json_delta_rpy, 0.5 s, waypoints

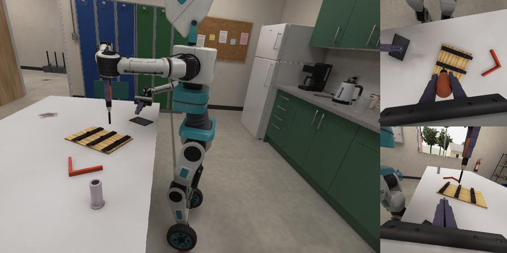R 414 -81 96, -8 95 -31, 100 9 0, 2. L 480 149 245, 0 0 -100, -27 96 0, 35. Base. Camera -106 1123 578, 11 -91 -40, -98 -16 11

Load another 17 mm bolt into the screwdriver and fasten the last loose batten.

{"right": {"position": {"x": 0.1, "y": 0.0, "z": 0.1}, "grip": 0.00}, "left": {"position": {"x": -49.3, "y": -171.9, "z": 39.2}, "rotation": {"roll": 0.0, "pitch": 0.0, "yaw": -9.7}, "grip": 0.20}}
